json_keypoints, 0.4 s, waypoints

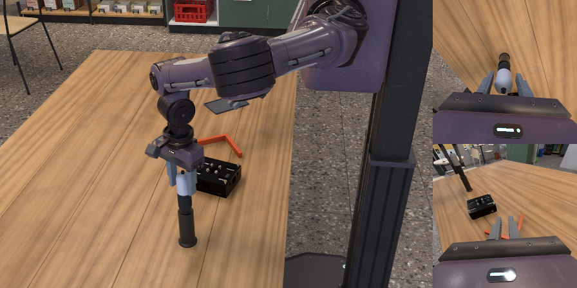R 342 -221 143, 56 72 -42, 79 -61 0, 14. L 398 276 181, 0 0 -100, 86 -51 0, 49. Base. Camera 144 1197 896, 15 -83 -53, -99 -17 -3
{"right": {"points": [275.4, -307.0, 192.4, 328.9, -210.3, 142.5, 355.9, -231.4, 142.5]}, "left": {"points": [398.1, 276.0, 301.4, 427.1, 258.4, 181.3, 368.0, 293.1, 181.5]}, "base": [0.0, 0.0, 0.000]}

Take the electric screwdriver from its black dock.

{"right": {"points": [275.4, -307.0, 192.8, 328.8, -210.3, 142.9, 355.9, -231.3, 142.9]}, "left": {"points": [396.7, 276.1, 274.7, 429.7, 256.7, 154.8, 364.5, 295.0, 154.5]}}
